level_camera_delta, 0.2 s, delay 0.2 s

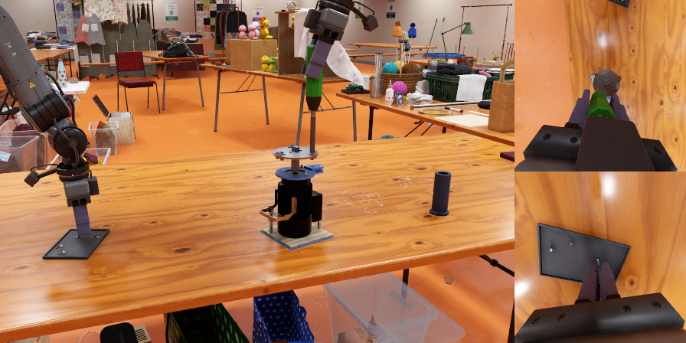R -402 450 1058, 5 100 2, -39 0 92, 9. L 110 98 1043, -34 94 -4, -9 1 100, 37. Base. Camera 1236, 0 29 96, 100 1 0

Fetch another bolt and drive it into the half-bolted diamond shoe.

R500500500500500500501 L500501500500500500463 B500500500
